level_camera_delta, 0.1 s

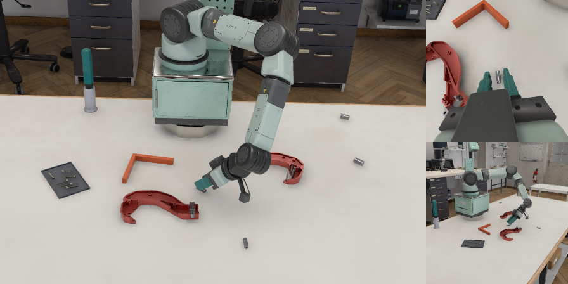R 26 1053 1351, -57 71 42, 59 0 81, 28. Camera 1091, 3 56 83, 100 -5 0

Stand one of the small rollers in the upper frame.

R501505500
